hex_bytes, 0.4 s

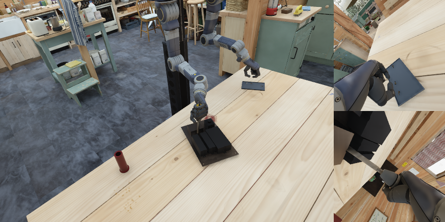R 35 619 699, -75 11 -65, 66 15 -74, 0, tips 36 63 103, 20 35 71, 6 34 70, -9 31 65, -22 31 61. L 497 748 1217, -1 100 1, -92 -1 40, 3, tips 18 -34 107, 18 -60 108, 7 -43 74, -10 -40 66, -21 -39 60. Base. Camera 1562, -7 62 78, 99 12 0

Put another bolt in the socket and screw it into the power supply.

8977E2801800800800FFF800800800800800800800800800800800800800800800800800800800800800F70800800800800800800800800800800800800800800800800800800
